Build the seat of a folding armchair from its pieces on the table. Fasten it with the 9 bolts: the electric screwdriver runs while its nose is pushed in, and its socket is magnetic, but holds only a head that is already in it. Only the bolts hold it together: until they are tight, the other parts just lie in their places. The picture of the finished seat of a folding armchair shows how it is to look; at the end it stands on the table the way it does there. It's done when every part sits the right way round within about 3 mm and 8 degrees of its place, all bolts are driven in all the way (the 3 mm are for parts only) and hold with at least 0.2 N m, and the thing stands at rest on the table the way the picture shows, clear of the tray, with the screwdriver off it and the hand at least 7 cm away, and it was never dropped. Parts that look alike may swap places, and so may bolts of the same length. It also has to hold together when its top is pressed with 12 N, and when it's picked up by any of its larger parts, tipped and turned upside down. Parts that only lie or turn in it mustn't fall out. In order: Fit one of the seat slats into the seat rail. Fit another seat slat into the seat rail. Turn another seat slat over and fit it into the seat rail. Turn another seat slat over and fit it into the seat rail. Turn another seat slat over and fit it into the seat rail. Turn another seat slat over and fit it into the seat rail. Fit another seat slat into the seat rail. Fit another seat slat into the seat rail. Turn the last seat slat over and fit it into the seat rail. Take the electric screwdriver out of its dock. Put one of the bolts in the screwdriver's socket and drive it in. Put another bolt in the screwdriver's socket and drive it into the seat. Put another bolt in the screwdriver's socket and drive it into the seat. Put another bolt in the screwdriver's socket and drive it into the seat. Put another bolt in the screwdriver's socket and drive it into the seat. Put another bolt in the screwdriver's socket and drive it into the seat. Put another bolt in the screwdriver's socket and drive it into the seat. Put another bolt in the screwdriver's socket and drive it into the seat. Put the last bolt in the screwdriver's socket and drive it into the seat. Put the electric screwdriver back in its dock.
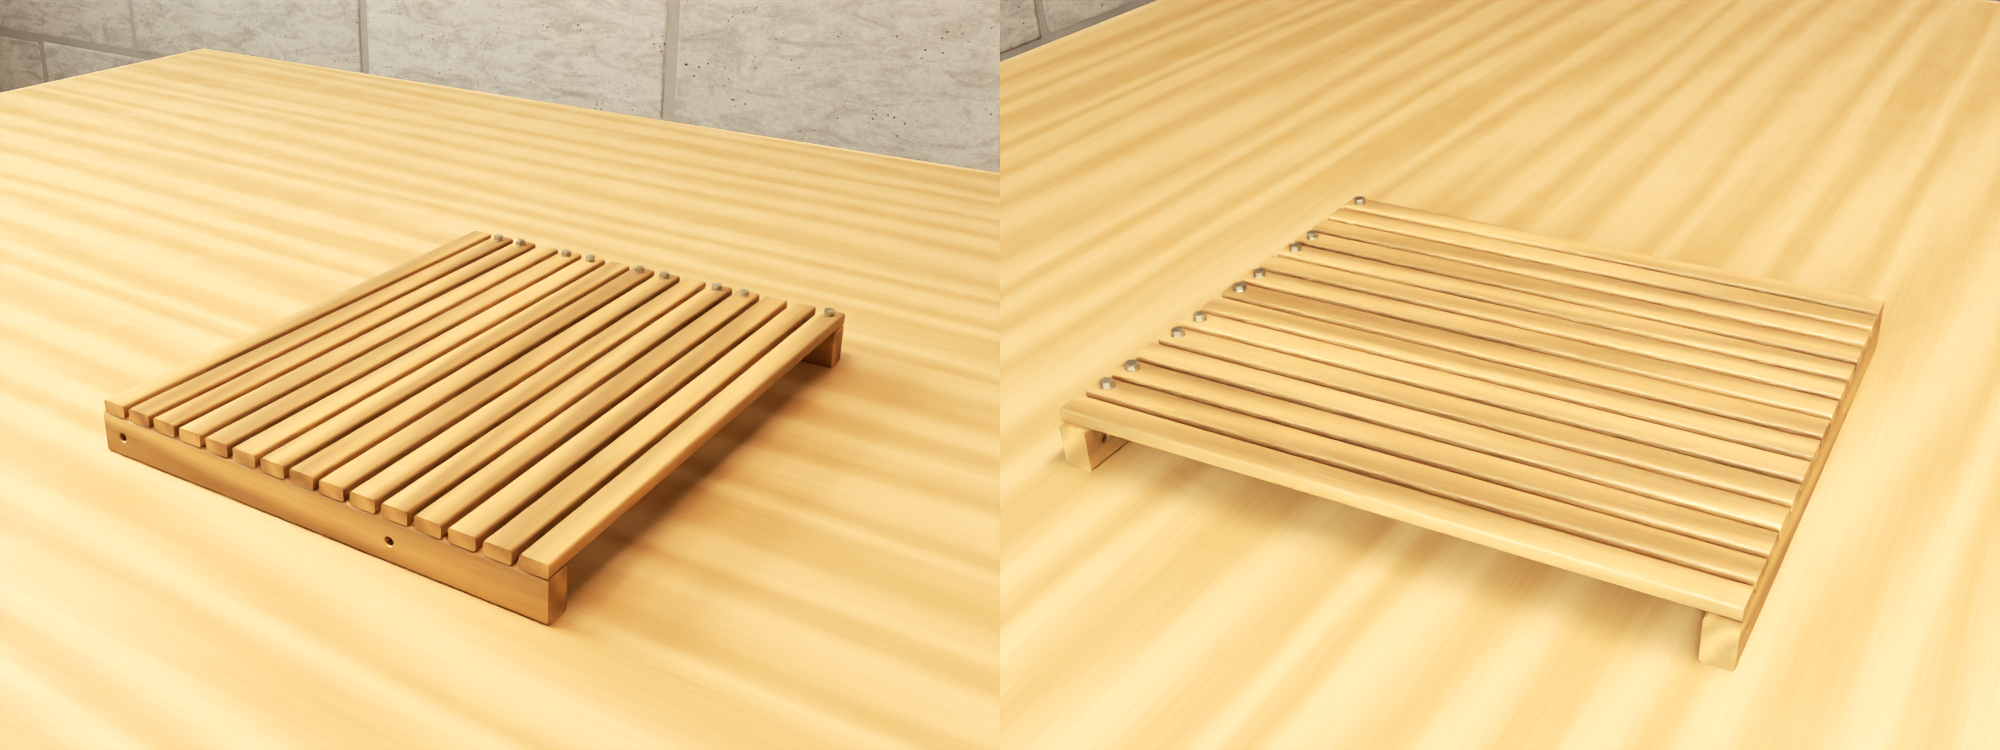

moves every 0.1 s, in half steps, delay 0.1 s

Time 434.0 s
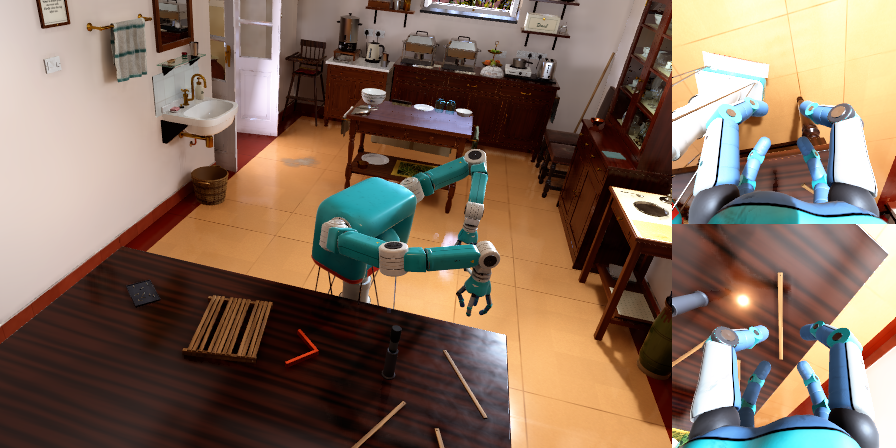C529 R635759589500600501586500450050t500469623i532500623m500532623r468500623e563717591 L660784711501600500596500529050t500532624i532500623m500468623r468500623e672704778

hold
hold
hold
hold
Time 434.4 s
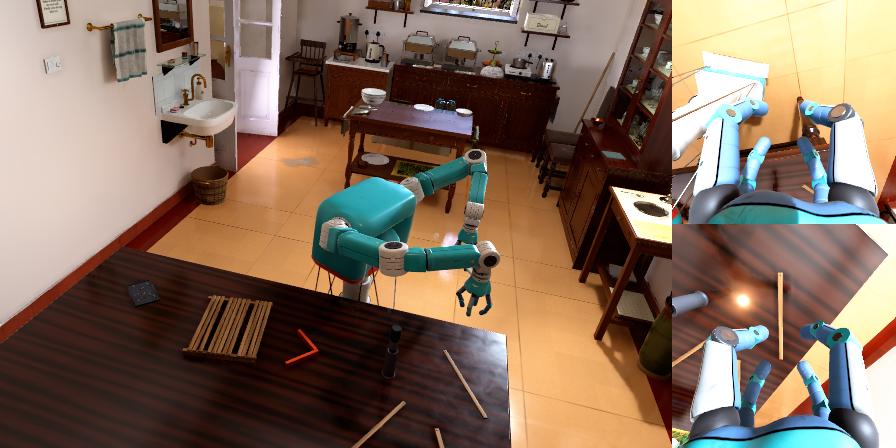C529 R635759589500600501586500450050t500469623i532500623m500532623r468500623e563717591 L660784711501600500596500529050t500532624i532500623m500468623r468500623e672704778

hold
hold
hold
hold
